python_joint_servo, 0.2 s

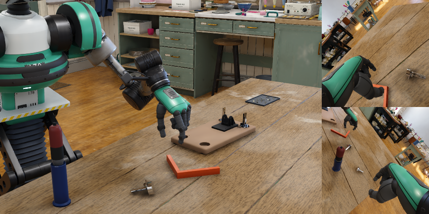R joints 123 82 -102 112 109 -65 -16, 471 -285 285, 0 2 -100, 71 70 1, 15, tips 15 26 124, 15 68 126, 6 44 74, -10 40 66, -22 39 59. L joints 32 30 -19 118 20 -95 32, 522 203 143, 0 0 -100, -100 -8 0, 35, tips 15 -13 124, 15 -81 125, 6 -44 74, -10 -40 66, -21 -39 60. Torso joints 232. Base. Camera 1361 -553 594, -72 62 -31, 65 76 -1
right.servo_j([2.148, 1.434, -1.777, 1.946, 1.899, -1.130, -0.280])
right.gripper.move(0.015)
right.move_thumb(0.015, 0.026, 0.124)
right.move_index(0.015, 0.068, 0.126)
right.move_middle(0.006, 0.044, 0.074)
right.move_ring(-0.010, 0.040, 0.066)
right.move_little(-0.022, 0.039, 0.059)
left.servo_j([0.556, 0.520, -0.328, 2.058, 0.357, -1.666, 0.560])
left.gripper.move(0.035)
left.move_thumb(0.015, -0.013, 0.124)
left.move_index(0.015, -0.081, 0.125)
left.move_middle(0.006, -0.044, 0.074)
left.move_ring(-0.010, -0.040, 0.066)
left.move_little(-0.021, -0.039, 0.060)
torso.move(0.232)
base.move(0.000, 0.000, 0.000)

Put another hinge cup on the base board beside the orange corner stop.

right.servo_j([2.082, 1.363, -1.796, 1.874, 1.954, -1.058, -0.329])
right.move_thumb(0.015, 0.026, 0.125)
right.move_ring(-0.010, 0.041, 0.066)
right.move_little(-0.021, 0.039, 0.059)
left.servo_j([0.573, 0.521, -0.376, 2.058, 0.355, -1.658, 0.513])
left.gripper.move(0.030)
left.move_thumb(0.015, -0.018, 0.124)
left.move_index(0.015, -0.076, 0.125)
left.move_middle(0.006, -0.044, 0.073)
left.move_ring(-0.010, -0.041, 0.065)
left.move_little(-0.021, -0.039, 0.059)
